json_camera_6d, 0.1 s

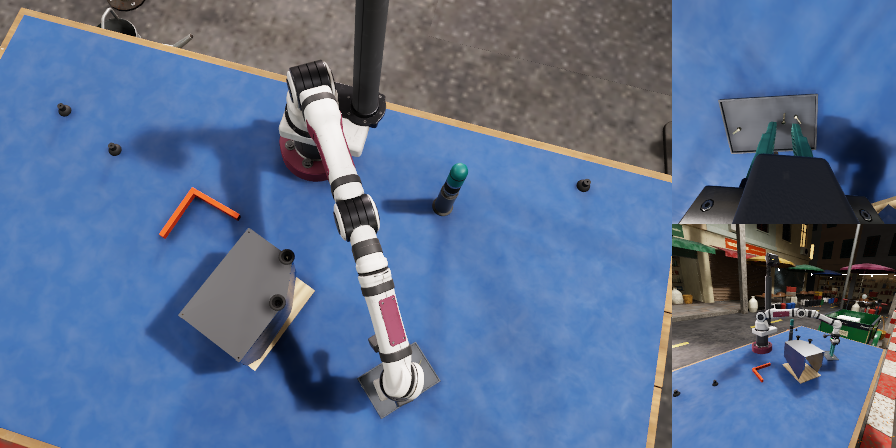R 115 333 1234, 1 30 95, -92 37 -10, 22. Camera 1307, -1 -30 -95
{"arm": {"position": [0.115, 0.333, 1.234], "rotation": [0.382, 0.880, -0.282, -0.924, 0.368, -0.105], "gripper": 0.022}}

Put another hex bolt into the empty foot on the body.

{"arm": {"position": [0.115, 0.333, 1.235], "rotation": [0.382, 0.880, -0.283, -0.924, 0.367, -0.105], "gripper": 0.014}}
